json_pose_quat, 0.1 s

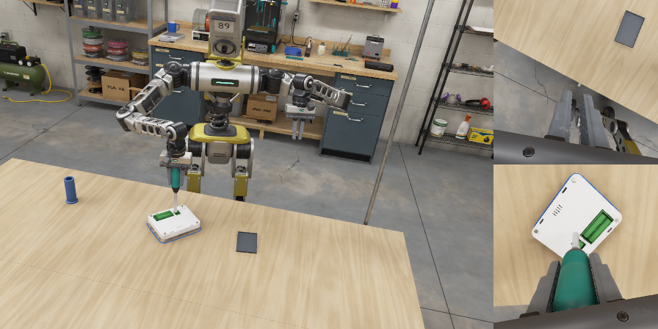R 483 -178 202, 1 -1 -100, -10 -99 0, 34. L 380 280 369, 21 0 -98, 0 -100 0, 11. Base. Camera 1791 -87 1036, -86 11 -49, 8 99 9
{"right": {"position": [0.483, -0.178, 0.202], "rotation": [0.002, 0.999, -0.051, 0.004], "gripper": 0.034}, "left": {"position": [0.380, 0.280, 0.369], "rotation": [0.001, 0.994, -0.001, 0.105], "gripper": 0.011}, "base": [0.000, 0.000, 0.000]}

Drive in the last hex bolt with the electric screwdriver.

{"right": {"position": [0.442, -0.166, 0.204], "rotation": [0.002, 0.999, -0.052, 0.000], "gripper": 0.000}, "left": {"rotation": [0.001, 0.994, -0.001, 0.106]}}
